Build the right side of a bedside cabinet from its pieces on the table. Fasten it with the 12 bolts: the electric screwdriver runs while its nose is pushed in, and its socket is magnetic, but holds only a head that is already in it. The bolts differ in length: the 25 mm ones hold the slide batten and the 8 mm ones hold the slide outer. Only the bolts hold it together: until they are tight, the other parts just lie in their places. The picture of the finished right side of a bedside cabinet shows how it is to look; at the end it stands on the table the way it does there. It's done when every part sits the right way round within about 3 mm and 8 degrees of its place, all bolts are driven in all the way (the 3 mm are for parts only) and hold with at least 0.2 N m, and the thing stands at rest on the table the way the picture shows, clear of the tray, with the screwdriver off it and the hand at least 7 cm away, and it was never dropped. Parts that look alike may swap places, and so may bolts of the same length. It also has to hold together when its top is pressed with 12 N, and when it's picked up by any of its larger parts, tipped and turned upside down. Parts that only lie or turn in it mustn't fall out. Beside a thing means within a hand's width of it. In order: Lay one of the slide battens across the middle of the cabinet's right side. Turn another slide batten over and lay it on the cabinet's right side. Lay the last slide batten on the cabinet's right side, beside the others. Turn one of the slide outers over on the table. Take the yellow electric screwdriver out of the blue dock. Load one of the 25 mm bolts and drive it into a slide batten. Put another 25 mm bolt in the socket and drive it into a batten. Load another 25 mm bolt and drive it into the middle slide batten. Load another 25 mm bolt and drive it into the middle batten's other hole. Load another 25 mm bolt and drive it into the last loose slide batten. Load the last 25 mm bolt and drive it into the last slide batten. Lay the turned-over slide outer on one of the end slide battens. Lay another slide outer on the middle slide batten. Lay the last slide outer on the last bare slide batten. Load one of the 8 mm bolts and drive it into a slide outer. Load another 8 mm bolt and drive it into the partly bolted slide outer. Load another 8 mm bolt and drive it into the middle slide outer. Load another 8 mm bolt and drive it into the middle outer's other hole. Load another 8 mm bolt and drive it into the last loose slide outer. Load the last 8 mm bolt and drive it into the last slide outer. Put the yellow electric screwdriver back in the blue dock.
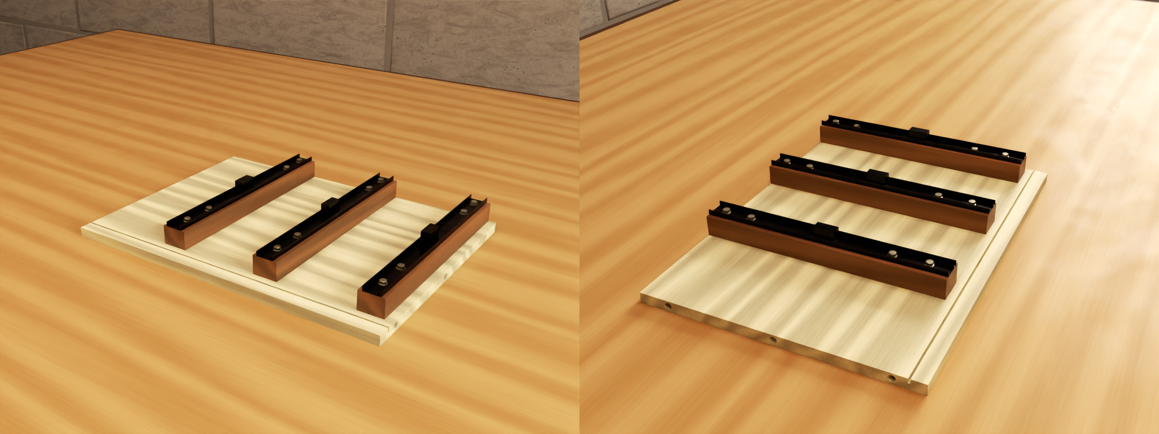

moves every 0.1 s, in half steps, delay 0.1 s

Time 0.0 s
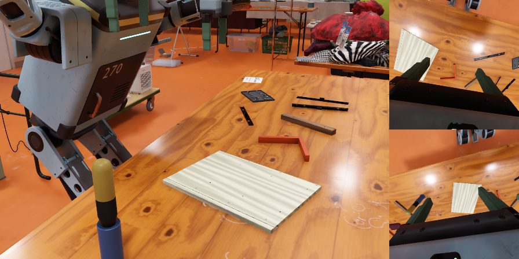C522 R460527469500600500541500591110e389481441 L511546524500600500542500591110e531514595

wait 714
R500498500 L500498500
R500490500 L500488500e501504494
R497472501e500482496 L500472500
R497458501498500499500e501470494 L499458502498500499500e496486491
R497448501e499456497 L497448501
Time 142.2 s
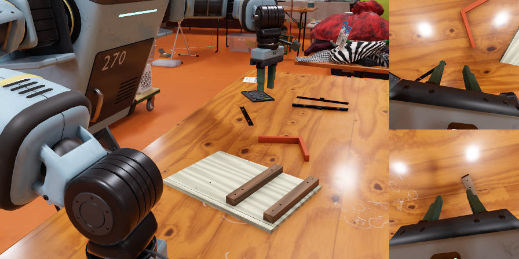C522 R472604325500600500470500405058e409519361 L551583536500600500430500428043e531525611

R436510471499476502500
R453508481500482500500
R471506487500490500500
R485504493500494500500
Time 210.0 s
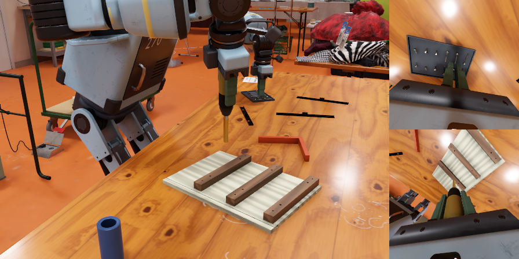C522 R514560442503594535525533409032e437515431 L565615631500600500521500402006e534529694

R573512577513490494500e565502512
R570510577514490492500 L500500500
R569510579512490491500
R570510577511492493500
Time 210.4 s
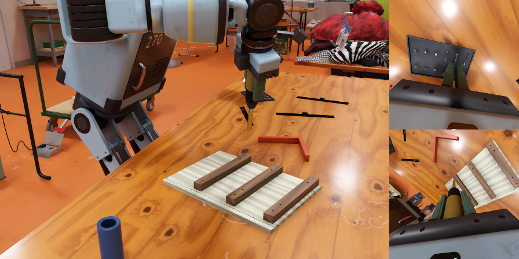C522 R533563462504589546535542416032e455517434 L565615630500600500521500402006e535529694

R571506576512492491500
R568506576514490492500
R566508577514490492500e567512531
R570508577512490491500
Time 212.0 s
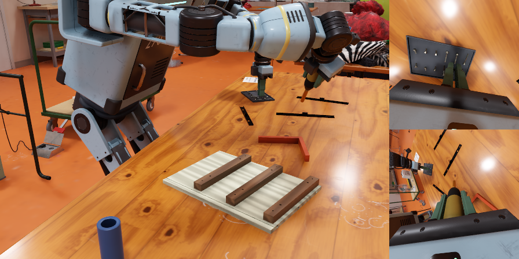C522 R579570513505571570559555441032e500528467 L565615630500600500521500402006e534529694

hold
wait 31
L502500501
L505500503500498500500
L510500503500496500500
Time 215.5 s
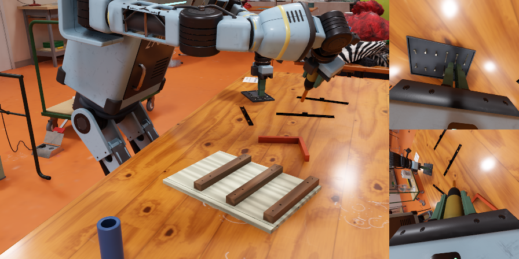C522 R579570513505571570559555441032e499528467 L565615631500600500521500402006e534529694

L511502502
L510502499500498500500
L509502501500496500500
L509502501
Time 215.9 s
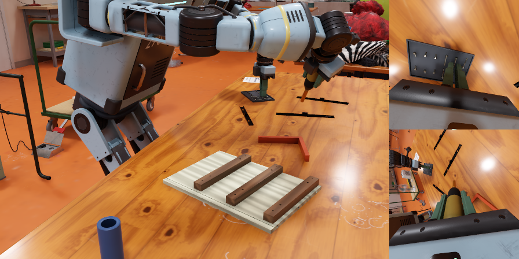C522 R579570513505571570559555441032e499528467 L568616631500600500524500403006e535529694

L506504501
L504506500
L502508501
L500508500
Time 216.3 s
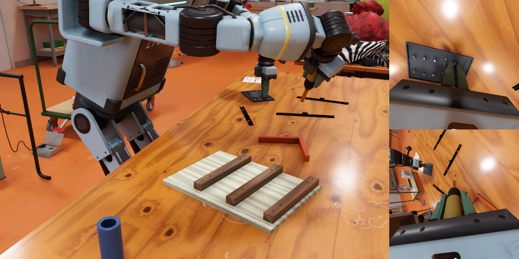C522 R579570513505571570559555441032e500528467 L569617631500600500524500403006e536530693

L498506499
L498504499
L499504502
L499504502
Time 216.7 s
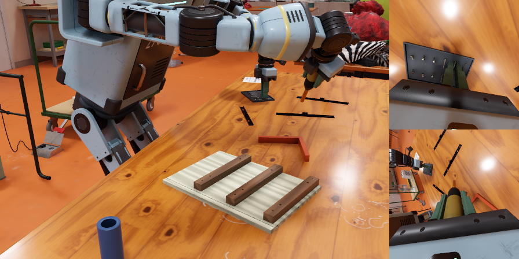C522 R579570513505571570559555441032e499528467 L569618631500600500524500403006e536530693

L499504502
L500500500
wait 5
L500500500500498500494
hold
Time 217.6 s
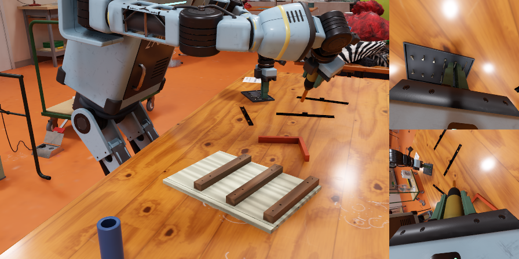C522 R579570513505571570559555441032e499528467 L569618631500600500524500403006e536530693

hold
hold
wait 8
L500492500
L500478500
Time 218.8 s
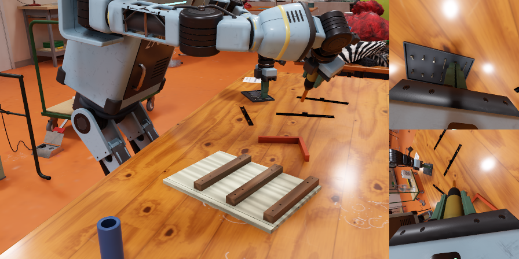C522 R579570513505571570559555441032e499528467 L569618631499600500525500403002e536531693

L501464491498506499500
L502460478494514499500
L505466456490528497500
L507478430484544495500
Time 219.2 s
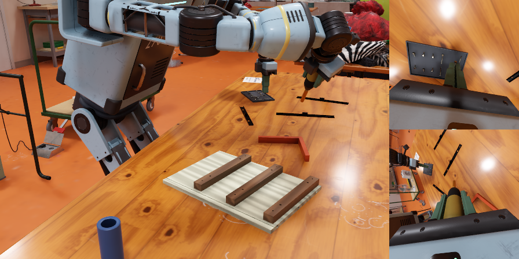C522 R579569513505571570559555441032e499528467 L569611628501600497518497402002e535529694

L510488410480554495500
L515490402478558494500
L516488400477558491500
L515486402478558489500
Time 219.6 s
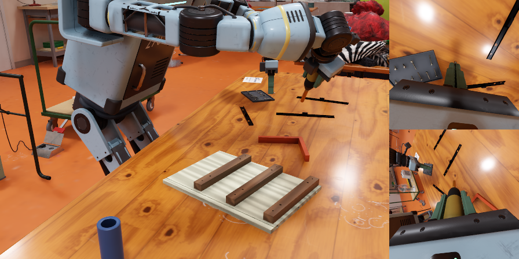C522 R579570513505571570559555441032e500528467 L572607606500598480471481406002e543533685

L512488411479554488500e534512460
L508490425481544489500
L506492443485534491500
L505494456489524491500
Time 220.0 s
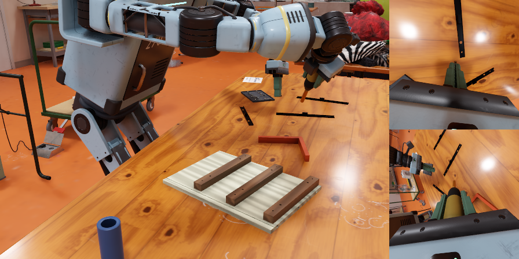C522 R579570513505571570559555441032e500529466 L574605590499595468442473423002e548535679

L508494460491522492500
L509492454489526491500
L511492439485534486500
L514492422482542480500
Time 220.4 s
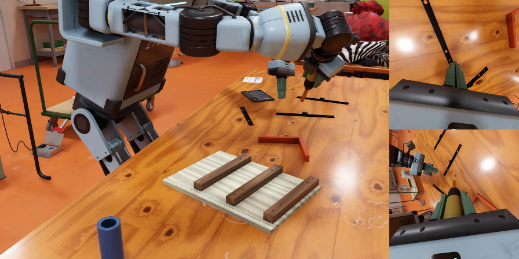C522 R579569513505571570559555441032e500529466 L576604580499592461427472438002e551537674

L514488411479548476500
L513484405477552472500
L513484405477550472500e521512445
L511484408477546472500
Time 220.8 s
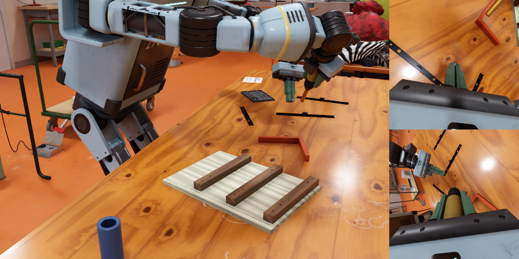C522 R579570513505571570559555441032e500529466 L579601561498585447405481473002e556542664

L510486422479540473500
L508492440485532479500
L507492457489522484500
L504496474494514491500
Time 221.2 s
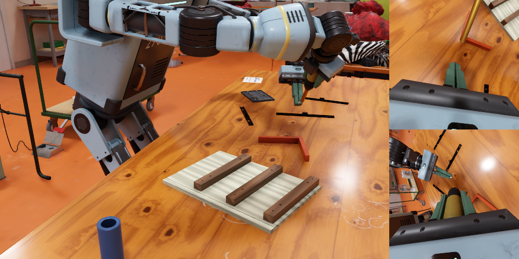C522 R579570513505571570559555441032e499528467 L581599545496578437400496502002e559545653

L502498489496508495500
L502500497
hold
hold
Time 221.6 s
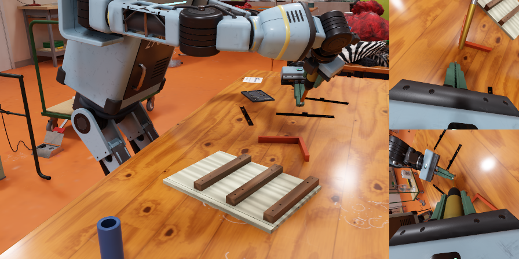C522 R579570513505571570559555441032e499528467 L581598543495576435400500507002e560546651

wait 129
R501500503
R503504511
R505508519
R506510525
R505508522
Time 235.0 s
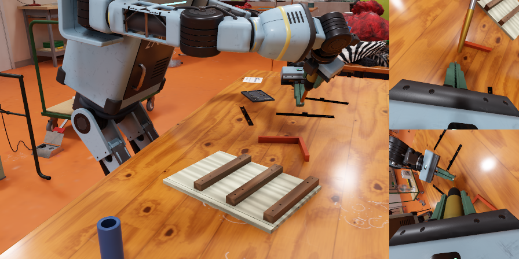C522 R579571515505571570559555441032e500529468 L581598542495576435400500507002e560546651

R501506514
R500506507 L500498500
R500504504
R500502504
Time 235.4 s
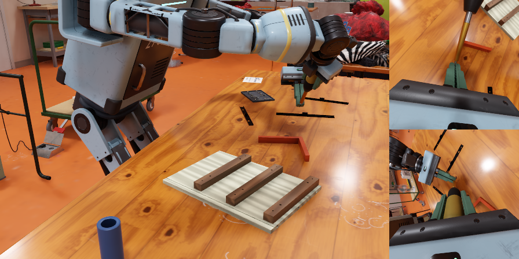C522 R580573518505571570559555441032e501530469 L581598543495576435400500507002e560546651

R500498507
hold
R503498502
R503502499
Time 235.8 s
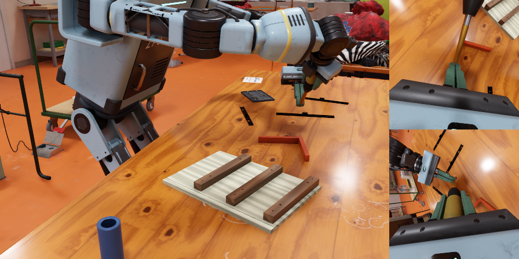C522 R580573519505571570559554440032e501530470 L582598543495576435400500507002e560545651

R501502498
R499502497 L498498499
R497502498
R495502501
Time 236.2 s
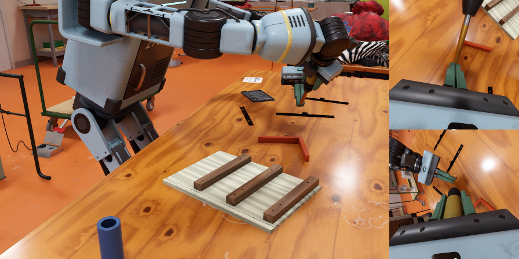C522 R580573519504571571559555441032e502530470 L582598543495576435400500507002e560545651

R496500502
R498498503
R500496504
R501498505500504504500
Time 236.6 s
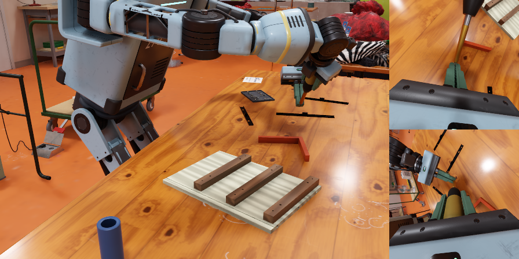C522 R580573519505571570559555440032e501531469 L581598543495576435400500507002e560545651

R501500503501512514500
R502502501503522523500
R501504503503530530500
R501502503503534534500
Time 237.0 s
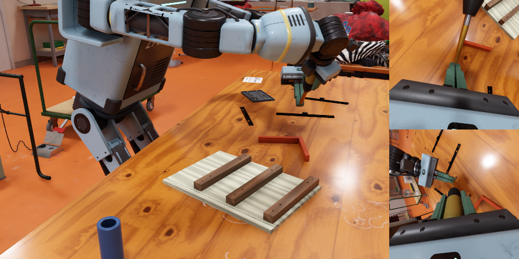C522 R580573519505571570548560436032e501530470 L582598543495576436400500507002e560545651

R500502504502536536500
R500502504502536536500
R500502504502536536500
R499500502502536536500
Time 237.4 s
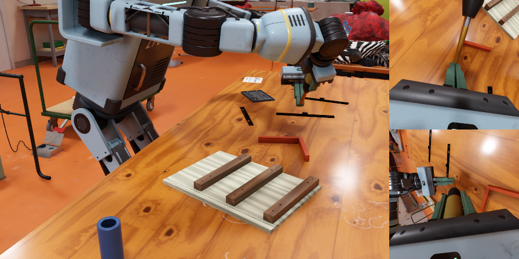C522 R580574519505571570513569429032e501529470 L582598543495576436400500507002e560545651

R499500502502536536500
R500500500503536537500
R501500503502536536500
R501500503502536536500
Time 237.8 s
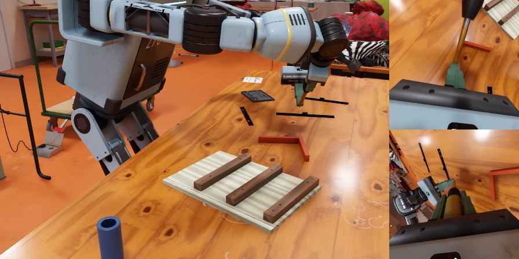C522 R580574519505571570474569432032e502528470 L581598543495576435400500507000e560545651

R499500502503534534500
R499502502503532530500
R499500502502524524500
R499500502501516517500
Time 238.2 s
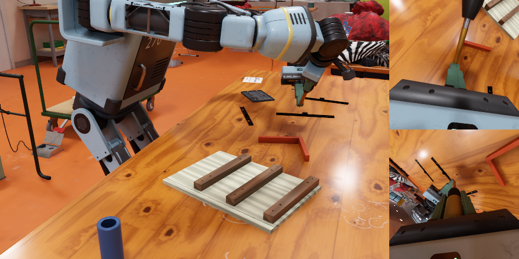C522 R580574520505572570441559444032e502527469 L582598543495576435400500507000e560545651

hold
hold
hold
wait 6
L499500497500500500514
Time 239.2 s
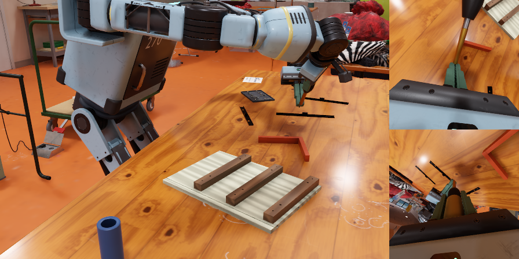C522 R580574520505572570433554449032e502526470 L582598543495576435400500507002e560545651

L499500497500500500512
hold
hold
hold
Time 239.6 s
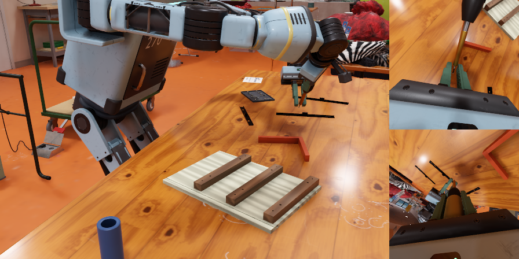C522 R580574520505572570433554449032e502527470 L581598542495576435400500507014e560545650

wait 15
R499496497 L501498503
R499488490 L502490515
R497480477 L501484529500502500495
R492478467497498498500 L498486546505506496500
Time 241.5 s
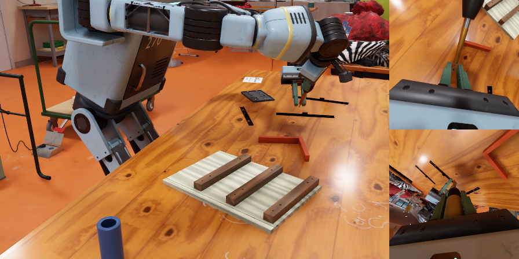C522 R580574519505572570433554449032e502526469 L582597544495576436400500507014e560545652

R486482454492494498500 L492494560508514491500
R476488436487490494500 L483504578514524485500
R465494418482486491500 L478512594519530481500
R461494406477484491500e464470455 L477514600521534480500
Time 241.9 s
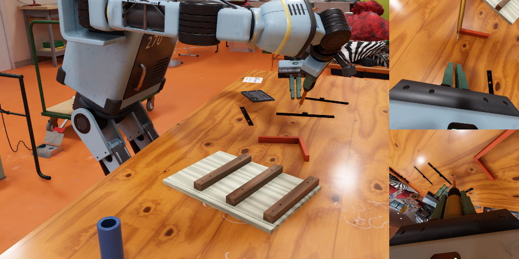C522 R577570509503575566437552443032e499523464 L580596557494580441402506518007e557541661

R457494404477484491500 L476514602522538478500
R456494403477482491500 L477514603522538478500
R455496400477482491500 L477514603521538480500e470470554
R458496400477482491500 L478516606522540483500
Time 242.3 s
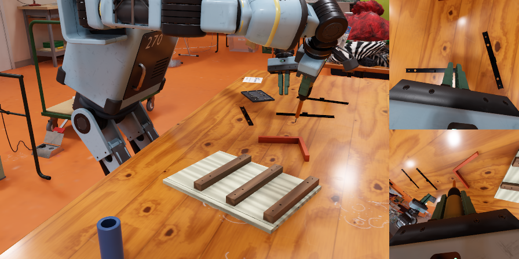C522 R567569486502587550450544425032e488516452 L574600582494590458414517548007e550535677

R460494401476482493500 L477518608524540484500
R458496402477482495500 L474520608524540487500
R457496401477482495500 L474516608523540488500
R459494398477482495500 L476516605522540490500
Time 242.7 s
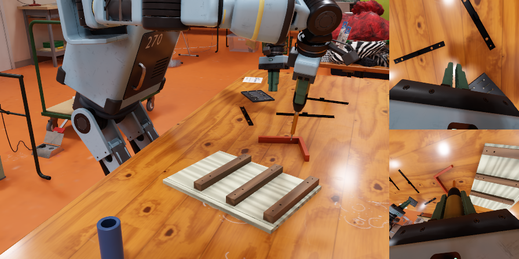C522 R557569464501594534463532413032e479513445 L569603605495597475435516574007e541530689

R459494398477480495500e464480478 L478514601522542490500
R458494400477480495500 L479514600524542491500
R457494404476480497500 L479518593521538492500
R458494402478480498500 L483528571518528494500
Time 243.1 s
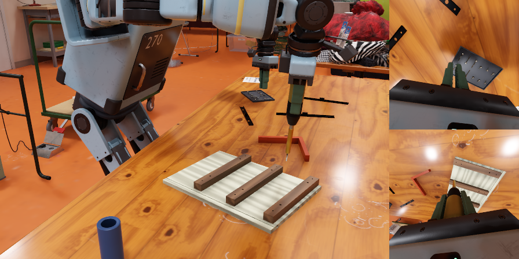C522 R549568444500598520476519405032e473510442 L565606625497600491459507591007e534526695

R460496403478482498500 L489538545511518497500
R466504417480486498500 L497536521505508499500
R474514438485488498500 L498526508
R486524466 L499514502
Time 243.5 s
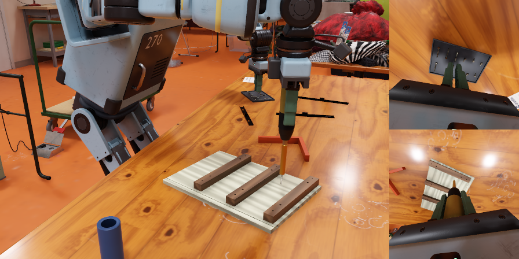C522 R541568424500600503489503401032e465509438 L563613636500600500473500596007e530526698

R495524490497498501500
R500514500
hold
hold
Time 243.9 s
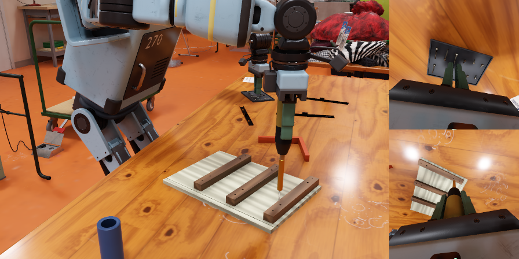C522 R539572420500600500493500400032e464511437 L563615636500600500473500596007e530526698

hold
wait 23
L497500498
L492502498
L489504498
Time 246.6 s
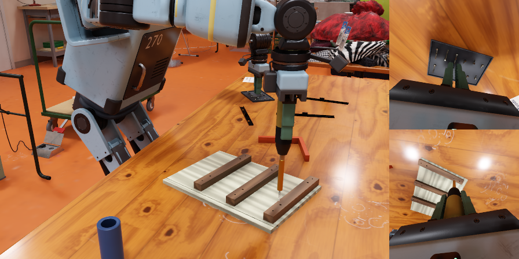C522 R539572420500600500493500400032e464511437 L562615635500600500473500596007e530526698

L489504498
L488504497
L488504497
L492506498
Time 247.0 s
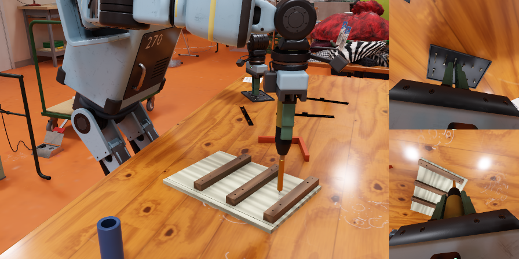C522 R539572420500600500492500400032e464511437 L560616635500600500473500596007e530526698

L497508498
L498510499
L500508500
L502506501
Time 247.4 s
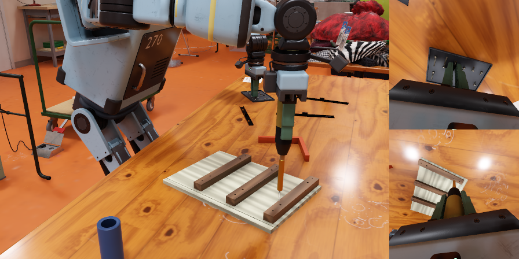C522 R539572420500600500493500400032e464511437 L559617635500600500473500596007e531527697

L501506503
L499506502
hold
L500500500
hold
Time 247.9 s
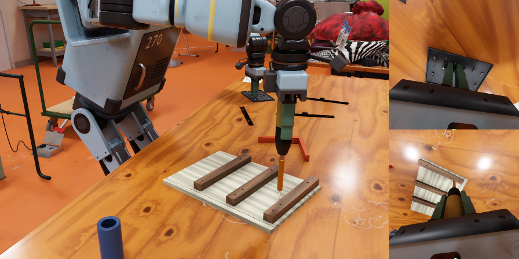C522 R539572420500600500492500400032e464511437 L559618635500600500473500596007e531527697

hold
hold
hold
hold
L500500500500500500493
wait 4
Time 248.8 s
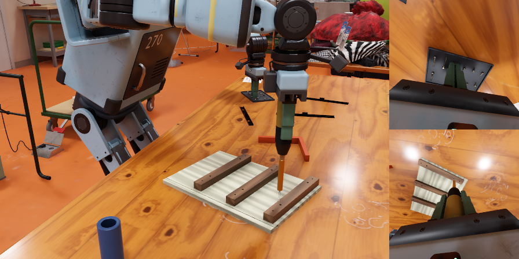C522 R539572420500600500493500400032e464511437 L559618635500600500473500596002e531527697

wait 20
R504502500
R506504501
R503506502
R502508501
R500510500
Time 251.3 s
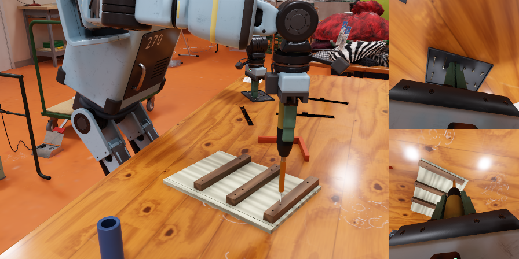C522 R540574420500600500493500400032e465512438 L559618635500600500473500596002e531527697

R501508498
R500508500
R499510502
R499510502
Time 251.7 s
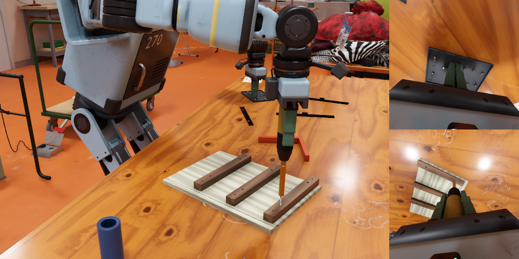C522 R540576420500600500493500400032e465513438 L559618635500600500473500596002e531527697

R500508500
R500508500
R500508500
hold
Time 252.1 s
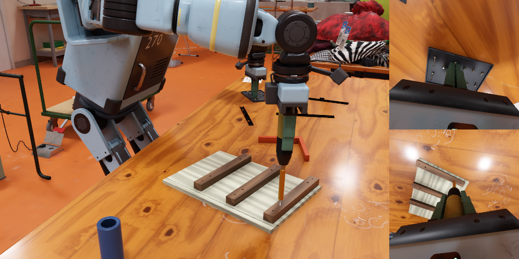C522 R540578420500600500493500400032e465514438 L559618635500600500473500596002e531527697

hold
hold
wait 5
R503498499
hold
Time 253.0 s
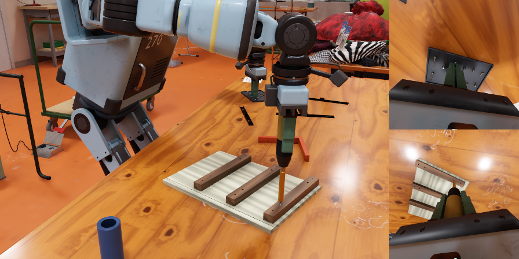C522 R540579420500600500493500400032e465514438 L559618635500600500473500596002e531527697

hold
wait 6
R497496501
hold
hold
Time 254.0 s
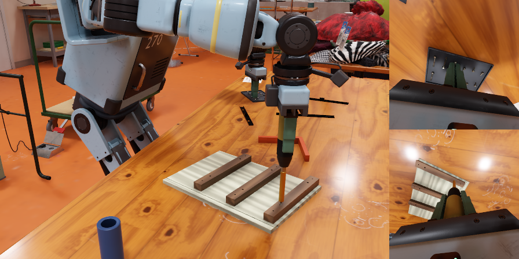C522 R540579420500600500493500400032e465514438 L559618635500600500473500596002e531527697

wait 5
R499500502
R499504502
R500508500
R500508500
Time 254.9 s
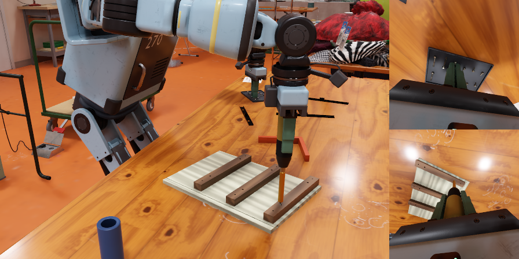C522 R540580420500600500492500400032e465514438 L559618635500600500473500596002e531527697

R500512500
R500516500
R500518500
hold
